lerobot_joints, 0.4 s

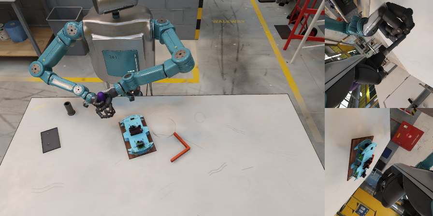R joints 43 51 -72 121 -11 -13 -21, 467 -59 148, 92 29 -26, -31 95 -2, 0, tips 18 41 105, 19 54 107, 7 45 63. L joints 102 24 -114 115 -17 -32 20, 517 -82 277, 92 -36 -16, 38 91 14, 0, tips 36 -64 102, 20 -35 71, 6 -34 70. Torso joints 294. Base. Camera 1229 234 1148, -64 0 -77, 1 100 -1
{"right_j1.pos": 42.5, "right_j2.pos": 51.0, "right_j3.pos": -72.4, "right_j4.pos": 121.2, "right_j5.pos": -11.1, "right_j6.pos": -13.2, "right_j7.pos": -21.3, "right_grip.pos": 0, "right_thumb_x.pos": 17.5, "right_thumb_y.pos": 41.1, "right_thumb_z.pos": 105.4, "right_index_x.pos": 19.2, "right_index_y.pos": 53.9, "right_index_z.pos": 107.2, "right_middle_x.pos": 6.5, "right_middle_y.pos": 44.6, "right_middle_z.pos": 62.7, "left_j1.pos": 102.5, "left_j2.pos": 23.8, "left_j3.pos": -114.0, "left_j4.pos": 114.6, "left_j5.pos": -17.2, "left_j6.pos": -32.1, "left_j7.pos": 20.4, "left_grip.pos": 0, "left_thumb_x.pos": 36.4, "left_thumb_y.pos": -63.6, "left_thumb_z.pos": 102.4, "left_index_x.pos": 19.5, "left_index_y.pos": -35.1, "left_index_z.pos": 71.4, "left_middle_x.pos": 5.8, "left_middle_y.pos": -34.2, "left_middle_z.pos": 70.3, "t1.pos": 293.7, "forward.pos": 0.0, "left.pos": 0.0, "turn_left.pos": 0.0}

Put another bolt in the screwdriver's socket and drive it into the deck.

{"right_j1.pos": 46.8, "right_j2.pos": 52.3, "right_j3.pos": -75.9, "right_j4.pos": 119.6, "right_j5.pos": -8.7, "right_j6.pos": -8.0, "right_j7.pos": -21.8, "right_grip.pos": 0, "right_thumb_x.pos": 18.5, "right_thumb_y.pos": 46.1, "right_thumb_z.pos": 102.4, "right_index_x.pos": 19.9, "right_index_y.pos": 49.0, "right_index_z.pos": 105.1, "right_middle_x.pos": 6.5, "right_middle_y.pos": 44.6, "right_middle_z.pos": 62.7, "left_j1.pos": 102.9, "left_j2.pos": 23.8, "left_j3.pos": -114.1, "left_j4.pos": 114.7, "left_j5.pos": -16.7, "left_j6.pos": -31.9, "left_j7.pos": 20.4, "left_grip.pos": 0, "left_thumb_x.pos": 34.7, "left_thumb_y.pos": -66.1, "left_thumb_z.pos": 101.2, "left_index_x.pos": 22.5, "left_index_y.pos": -46.3, "left_index_z.pos": 54.5, "left_middle_x.pos": 5.6, "left_middle_y.pos": -43.3, "left_middle_z.pos": 56.5, "t1.pos": 293.8, "forward.pos": 0.0, "left.pos": 0.0, "turn_left.pos": 0.0}
